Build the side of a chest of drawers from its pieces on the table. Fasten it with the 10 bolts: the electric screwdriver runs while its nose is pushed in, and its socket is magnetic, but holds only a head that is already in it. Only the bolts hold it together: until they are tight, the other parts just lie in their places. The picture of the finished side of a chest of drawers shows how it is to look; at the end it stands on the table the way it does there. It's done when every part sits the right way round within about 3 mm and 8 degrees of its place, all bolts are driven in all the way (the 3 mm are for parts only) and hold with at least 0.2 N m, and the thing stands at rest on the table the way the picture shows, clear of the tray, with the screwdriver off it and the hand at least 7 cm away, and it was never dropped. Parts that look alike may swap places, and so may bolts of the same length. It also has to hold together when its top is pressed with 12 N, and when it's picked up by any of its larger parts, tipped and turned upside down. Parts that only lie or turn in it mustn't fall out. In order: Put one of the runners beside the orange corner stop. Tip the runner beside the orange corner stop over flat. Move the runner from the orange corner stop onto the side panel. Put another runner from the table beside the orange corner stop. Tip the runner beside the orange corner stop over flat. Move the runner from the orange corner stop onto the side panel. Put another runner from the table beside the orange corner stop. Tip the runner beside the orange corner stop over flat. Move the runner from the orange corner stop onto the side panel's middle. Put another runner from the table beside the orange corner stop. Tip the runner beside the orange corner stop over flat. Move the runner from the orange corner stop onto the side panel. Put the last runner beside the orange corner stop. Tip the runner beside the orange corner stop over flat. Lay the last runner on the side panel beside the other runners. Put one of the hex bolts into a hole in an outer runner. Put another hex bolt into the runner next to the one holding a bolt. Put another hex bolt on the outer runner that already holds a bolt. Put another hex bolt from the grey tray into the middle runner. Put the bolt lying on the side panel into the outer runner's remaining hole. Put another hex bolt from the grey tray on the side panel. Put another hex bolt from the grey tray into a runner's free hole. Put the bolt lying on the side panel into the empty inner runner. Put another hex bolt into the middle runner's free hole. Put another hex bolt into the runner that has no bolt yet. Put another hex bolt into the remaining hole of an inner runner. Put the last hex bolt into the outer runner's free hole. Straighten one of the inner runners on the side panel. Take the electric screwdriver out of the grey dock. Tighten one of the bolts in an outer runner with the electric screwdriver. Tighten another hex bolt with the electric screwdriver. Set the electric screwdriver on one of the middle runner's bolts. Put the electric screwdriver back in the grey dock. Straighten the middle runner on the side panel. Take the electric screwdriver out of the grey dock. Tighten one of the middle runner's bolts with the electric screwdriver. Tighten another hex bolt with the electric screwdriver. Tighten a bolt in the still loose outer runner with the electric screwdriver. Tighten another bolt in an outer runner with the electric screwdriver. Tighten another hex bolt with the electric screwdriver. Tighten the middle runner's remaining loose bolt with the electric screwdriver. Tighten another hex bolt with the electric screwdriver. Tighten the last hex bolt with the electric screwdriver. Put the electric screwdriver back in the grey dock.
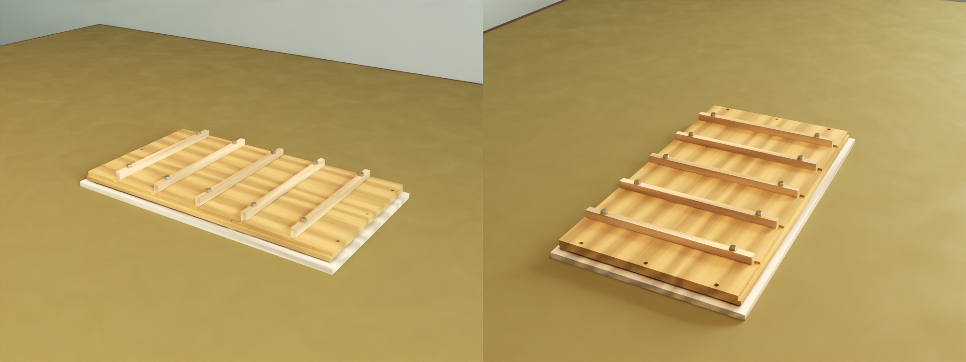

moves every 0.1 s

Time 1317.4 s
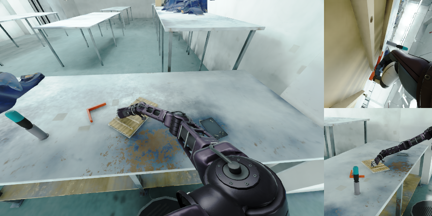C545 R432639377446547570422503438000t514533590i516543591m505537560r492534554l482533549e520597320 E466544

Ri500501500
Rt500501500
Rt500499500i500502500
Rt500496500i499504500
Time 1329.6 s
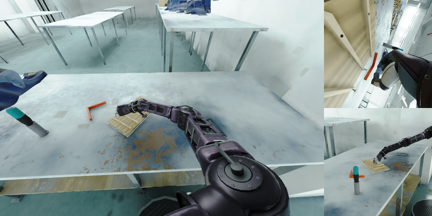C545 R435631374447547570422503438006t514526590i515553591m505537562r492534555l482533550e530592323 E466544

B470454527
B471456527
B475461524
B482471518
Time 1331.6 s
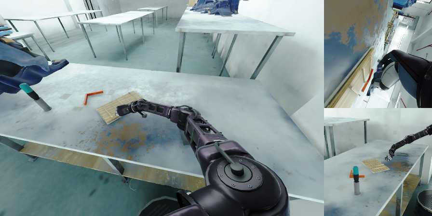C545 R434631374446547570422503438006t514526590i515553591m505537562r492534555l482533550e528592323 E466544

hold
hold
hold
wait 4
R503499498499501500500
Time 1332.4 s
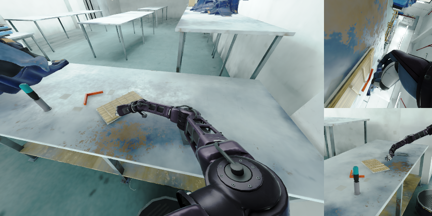C545 R434631374446547570422503438006t514526590i515553591m505537562r492534555l482533550e528592323 E466544

R511499497497502499500
R521498496494504497500
R530498495490506496500
R536498494488507495500
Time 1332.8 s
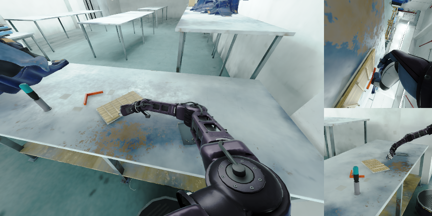C545 R440630374451553569419501441006t514526590i515553591m505537562r492534555l482533550e537587326 E466544

R542498492486508495500
R545499492485509494500
R546499493484510494500
R545498494484510494500
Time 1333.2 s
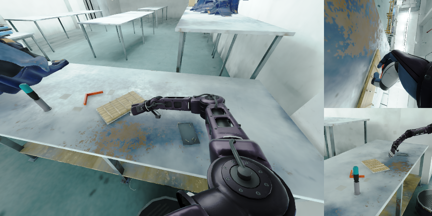C545 R461631371466572560411496454006t514526590i515553591m505537562r492534555l482533550e551577327 E466544

R545498495484509494500
R546498496484509494500
R546498495485509494500
R547497495485509494500
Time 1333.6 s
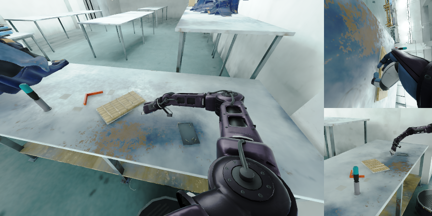C545 R481631369479586546405495468006t514526590i515553591m505537562r492534555l482533550e563571324 E466544

R546498495485509494500
R546499494484510494500
R545499495484510494500
R545498496485509494500
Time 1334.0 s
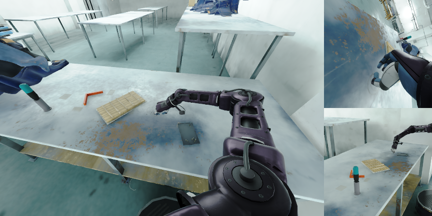C545 R500631366492596528402497482006t514526590i515553591m505537562r492534555l482533550e573567319 E466544

R545499495485509494500
R545500494484510494500
R547499494484510494500
R546498494485509494500
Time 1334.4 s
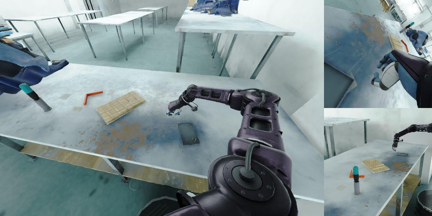C545 R520631364503600506400503496006t514526590i515553591m505537562r492534555l482533550e580564315 E466544

R546500493485509494500
R544503494485509494500
R539505495487508494500
R531508496489506495500
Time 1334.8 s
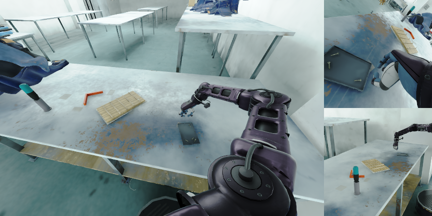C545 R539632361510598485401511507006t514526590i515553591m505537562r492534555l482533550e583563312 E466544

R523511497492505497500
R514513498495503498500
R507515498
R502515499499501499500
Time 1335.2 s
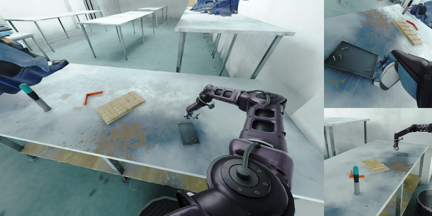C545 R546637360512596476402515511006t514526590i515553591m505537562r492534555l482533550e582565313 E466544

R500512499
R500509499
hold
hold
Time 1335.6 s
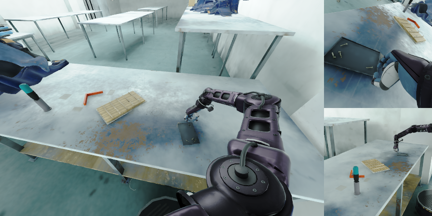C545 R546641360512596475402515512006t514526590i515553591m505537562r492534555l482533550e581567313 E466544

hold
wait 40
R499500499
R498502496
R497504493
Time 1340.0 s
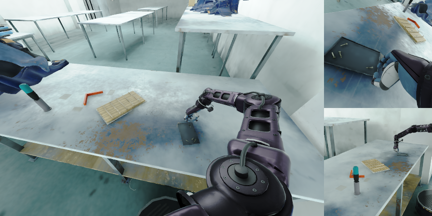C545 R546641360512596476402515512006t514526590i515553591m505537562r492534555l482533550e581567313 E466544

R496505491
R496505491
R496506492
R497507495
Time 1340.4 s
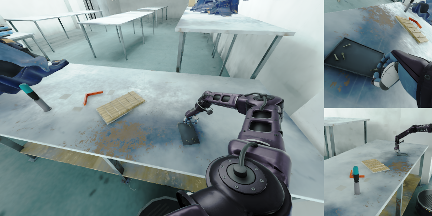C545 R545643357512596476402515512006t514526590i515553591m505537562r492534555l482533550e582567312 E466544

R497507497
R498505498
R499504498
hold
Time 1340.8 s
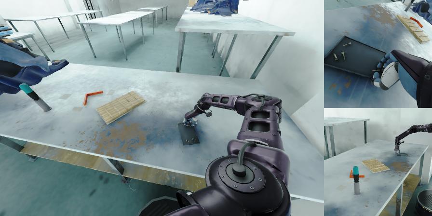C545 R544646355512596476402515512006t514526590i515553591m505537562r492534555l482533550e582568312 E466544

R500501499
hold
hold
Ri499500501
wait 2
Ri499501501
Rt500504501i500496501
hold
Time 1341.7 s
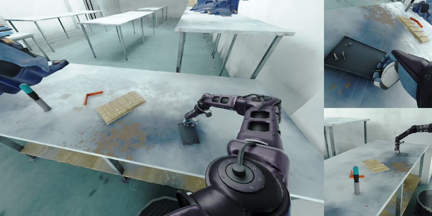C545 R544647355512596476402515512003t514528591i515550592m505537562r492534555l482533550e582568312 E466544

Rt500504500i500495500
Rt500503500i500495500
Rt500503500i500495500
Rt500503500i500496500
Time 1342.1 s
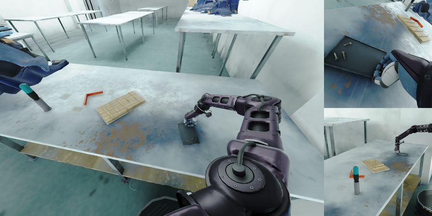C545 R545647355512596476402515512000t514531591i516545591m505537562r492534555l482533550e582568312 E466544

Rt500504500
Rt500500499i500499500
R499501499t501502498i501498499m500500499r500500499l500500499
Rm500500498r500500498l500500498
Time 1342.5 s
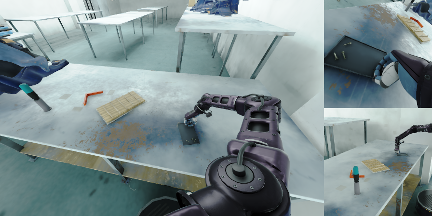C545 R545647355512596476402515512000t515532590i516543591m505536562r492534555l482533549e582568312 E466544

Ri500498499m500500497
Rr500500498l500500498
Rm500500498
Rm500500498r500501498
hold
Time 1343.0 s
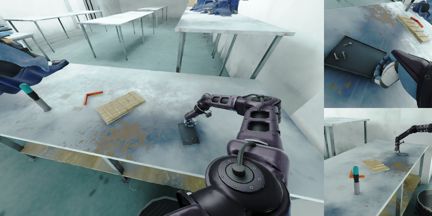C545 R544647355512596476402515512000t515532590i516543591m505537558r492534552l482533547e582568313 E466544

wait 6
Rt500502499
hold
Re501508497
R500499500
R500495499
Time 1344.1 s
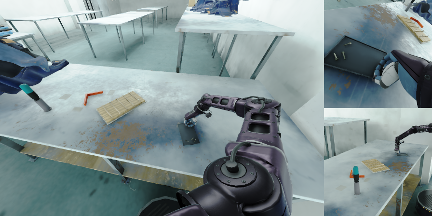C545 R545647355512596475402515512000t515532590i516543591m505537557r492534551l482533547e582570311 E466544

R499488499
R499480499m500500501
R499475499
R499472500r500500501
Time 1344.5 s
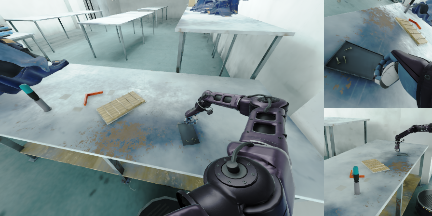C545 R545640355512596476402515512000t515532590i516543591m505536558r492534551l482533547e585566310 E466544

R499473501t499501500
R499477501
R499485500l500500501
R500493500
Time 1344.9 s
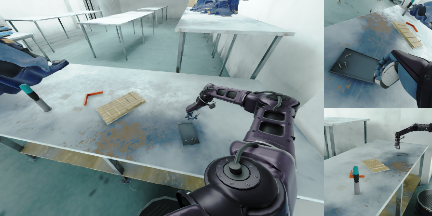C545 R544631356512596476402515512000t514532590i516543591m506536558r492534552l482533547e586563309 E466544

hold
R499499499t501502500
Rm500500501
hold
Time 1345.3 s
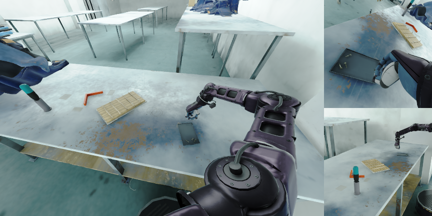C545 R544631356512596476402515512000t514532591i516543592m506536558r492535552l482533547e587563309 E466544

Rt500501499
hold
hold
hold
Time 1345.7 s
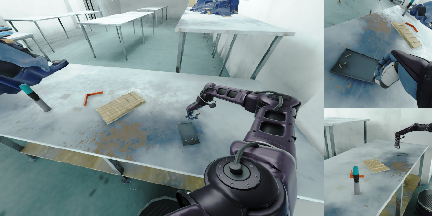C545 R544631356512596476402515512000t514532591i516543591m506536559r492535552l482533547e587563309 E466544

hold
hold
hold
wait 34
B503504497
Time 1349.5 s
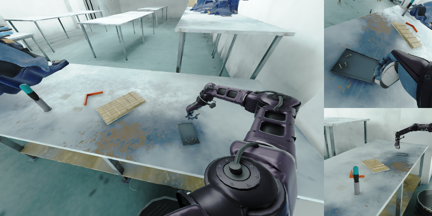C545 R544631356512596476402515512000t514532591i516543591m506536559r492535552l482533547e587563309 E466544

B512513490
B523524481
B531533473
B534537470
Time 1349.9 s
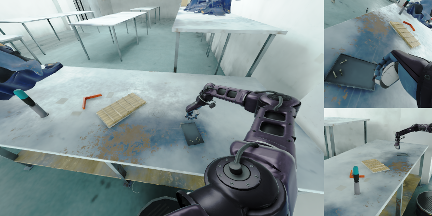C545 R544631355512596476402515512000t514532591i516543591m506536559r492535552l482533547e588563309 E466544

B534536471
B529530476
B519521483
B508510492
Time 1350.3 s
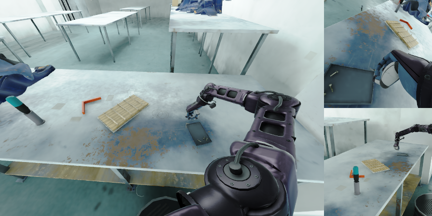C545 R545631356512596475402516512000t514532591i516543591m506536559r492535552l482533547e588563308 E466544

B506509493
B513518487
B522530478
R492498500 B528539472
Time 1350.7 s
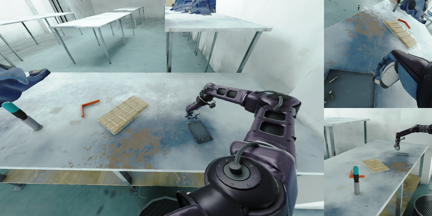C545 R544631355512596476402515512000t514532591i516543591m506536559r492535552l482533547e587563309 E466544

B530542470
B527539473
B521531478
B512518487
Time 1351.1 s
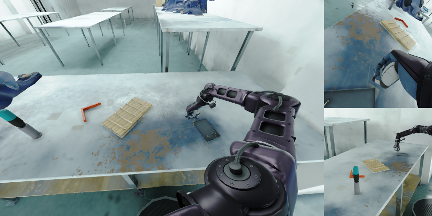C545 R545630356512596476402516512000t514532591i516543591m506536559r492535552l482533547e589563309 E466544

hold
hold
hold
hold
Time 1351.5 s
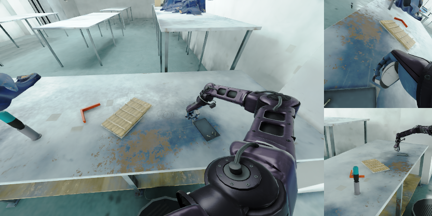C545 R544631356512596475402515512000t514532591i516543591m506536559r492535552l482533547e586563309 E466544

hold
R498499499
hold
hold
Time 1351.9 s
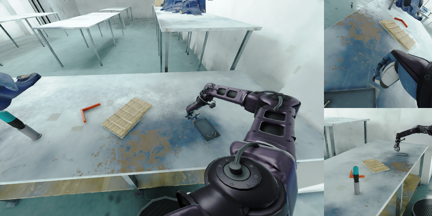C545 R544631356512596476402515512000t514532591i516543591m506536559r492535552l482533547e586563309 E466544

hold
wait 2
R498499500501500500500
R492499500503498501500
R484498501506495503500i500499499
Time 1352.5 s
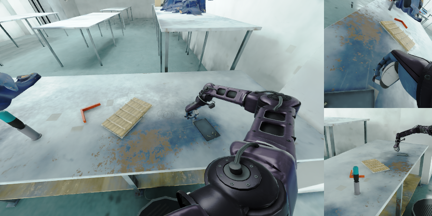C545 R542631356512597479401514510000t514532591i516543591m506536559r492535552l482533547e586563309 E466544

R477498502509493504500m500500501r500500501
R472498503511492505500
R469499504513491506500t500501500l500500501
R467499504514490506500i500499500
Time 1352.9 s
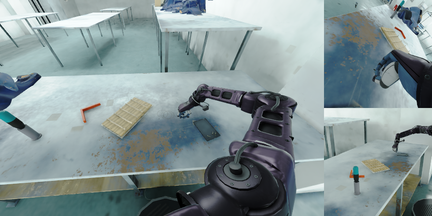C545 R530630358506600496400506500000t514532591i516543591m506536560r492535553l482533548e585564310 E466544

R465499504515490506500
R464499504515490507500
R464499504515489507500m500500501
R464498504515489507500
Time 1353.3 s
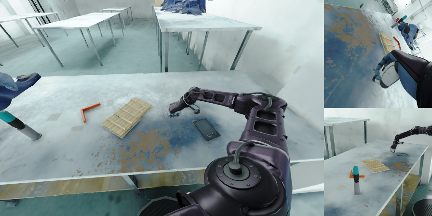C545 R516630361495598517401498484000t514532591i516543592m506536560r492535553l482533548e583566312 E466544

R464498504515489507500
R464499504515490507500
R465500504515490506500
R466500504514490506500
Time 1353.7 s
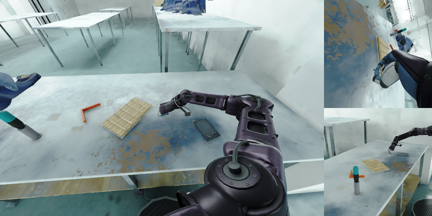C545 R500629363482591536405494469000t514532591i516543592m506536560r492535553l482533548e578571315 E466544

R467499504514489506500
R468499504515489507500
R467499505515490507500
R466499506515490507500
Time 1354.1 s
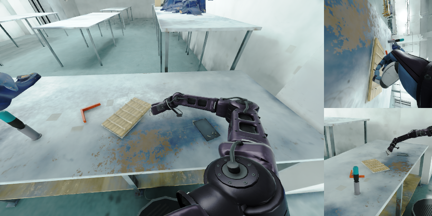C545 R488629366469582549411493455000t514532591i516543592m506536560r492535553l482533548e572576318 E466544

R465500505515489506500
R466501504515490506500
R467501504515490507500
R468500504514490507500
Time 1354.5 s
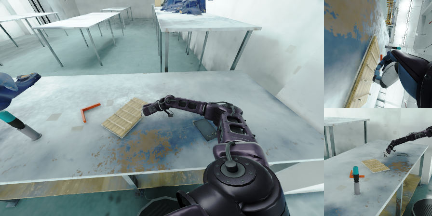C545 R474629368454567559419496441000t514532591i516543592m506536560r492535553l482533548e563584320 E466544

R467499504514490506500
R468500504514490506500
R471502504513491506500
R477505503511493505500
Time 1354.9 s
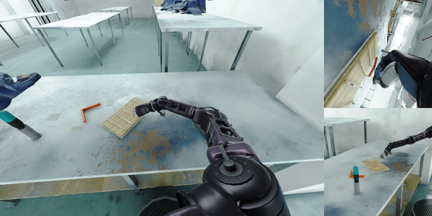C545 R460629371440550562429502430000t514532591i516543592m506536560r492535553l482533548e553592320 E466544

R483506503508495503500
R488505502505497502500
hold
R498500499501500500500
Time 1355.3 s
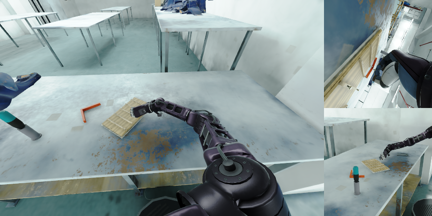C545 R455631372435543563433505426000t514532591i516543592m506536560r492535553l482533548e547596319 E466544

R500499499
hold
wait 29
R500502499501500500500
R499507499502500500500
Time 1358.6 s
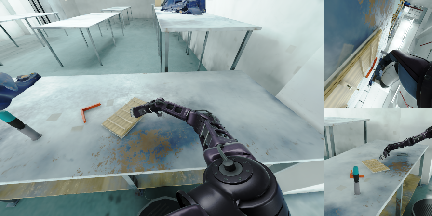C545 R455631372435543563432506427000t514532591i516543592m506536560r492535553l482533548e547596319 E466544

R499511499503500501500
R499512500503500501500
R499511500503500501500
R499510499
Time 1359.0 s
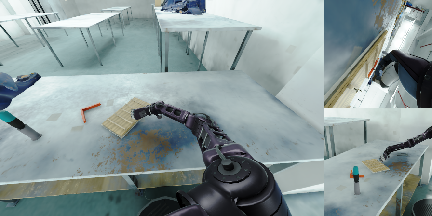C545 R455636372435539565432508427000t514533591i516543592m506536560r492535553l482533548e545600318 E466544

R500508498502500500500
R500505499
hold
hold
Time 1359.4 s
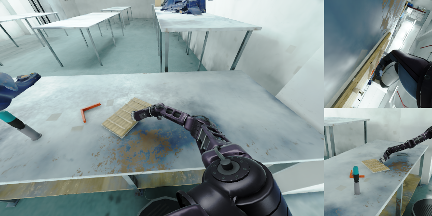C545 R455638372434538565432509427000t514533591i516543592m506536560r492535553l482533548e544601317 E466544

hold
hold
hold
hold
hold
hold
hold
hold
hold
hold
hold
hold
hold
R500500498
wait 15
R501501499
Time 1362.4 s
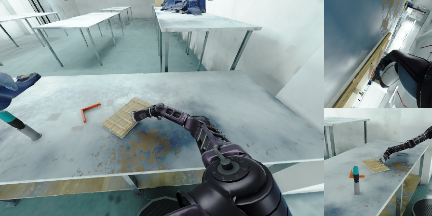C545 R455638372435538565432509427000t514533591i516543592m506536560r492535553l482533548e544601317 E466544

R501502499
R501501499
hold
hold
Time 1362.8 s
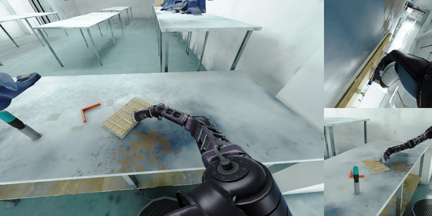C545 R455639372435538565432509427000t514533591i516543592m506536561r492534553l482533548e544602316 E466544

hold
hold
hold
hold
